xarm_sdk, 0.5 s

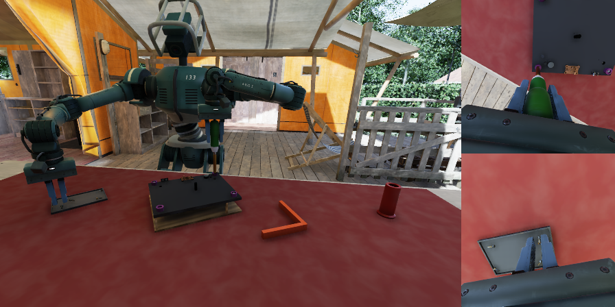R 559 -229 37, 0 1 -100, 71 -70 0, 12. L 339 207 193, 0 0 -100, 35 -94 0, 34. Base. Camera 1069 346 370, -95 -11 -30, -12 99 2
right.set_servo_cartesian([559.5, -229.2, 37.3, -179.9, -0.4, 45.4])
right.set_gripper_position(93)
left.set_servo_cartesian([339.4, 206.7, 192.8, -179.9, 0.2, 20.2])
left.set_gripper_position(264)
base.move(0.0, 0.0, 0.0)

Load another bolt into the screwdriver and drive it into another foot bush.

right.set_servo_cartesian([559.7, -229.1, 37.4, -179.9, -0.3, 45.4])
left.set_servo_cartesian([339.5, 206.8, 188.9, -180.0, 0.6, 20.2])
left.set_gripper_position(0)
base.move(-0.1, 0.1, 0.0)
